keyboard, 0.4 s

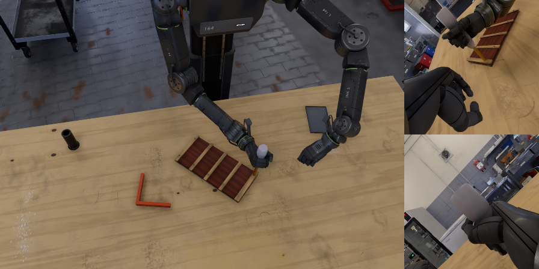R 267 1021 559, 93 -6 -36, -36 -12 -92, 0, tips 30 55 85, 17 30 59, 4 29 59, -8 25 56, -18 24 54. L 399 1075 594, 0 100 0, 90 0 43, 4, tips 15 -27 90, 15 -52 92, 5 -36 62, -9 -34 56, -18 -33 50. Base. Camera 1200, 1 84 55, 100 -1 0

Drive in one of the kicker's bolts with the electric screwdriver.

R> f1
